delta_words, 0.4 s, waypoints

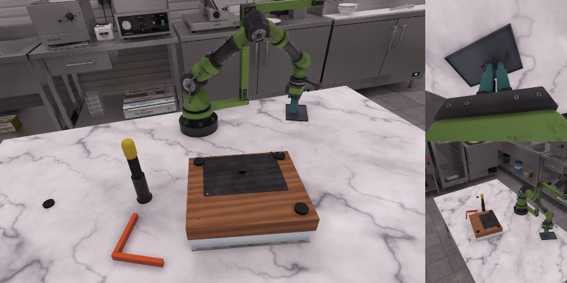R 338 564 1015, -2 100 0, -45 -1 -89, 10. Camera 592, -3 58 81, 100 5 0

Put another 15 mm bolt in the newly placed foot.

R down 2 cw 1
